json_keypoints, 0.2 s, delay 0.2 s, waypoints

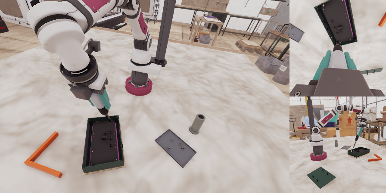R 423 -20 972, -36 -1 -93, 3 -100 0, 34. Camera 697 155 1258, -78 -12 -62, -23 97 10
{"arm": {"points": [466.7, -18.4, 1084.1, 422.3, 6.8, 972.3, 423.8, -47.0, 972.5]}}

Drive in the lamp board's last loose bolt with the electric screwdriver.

{"arm": {"points": [483.4, -42.3, 1096.1, 454.6, -15.4, 982.3, 444.8, -32.8, 982.4]}}
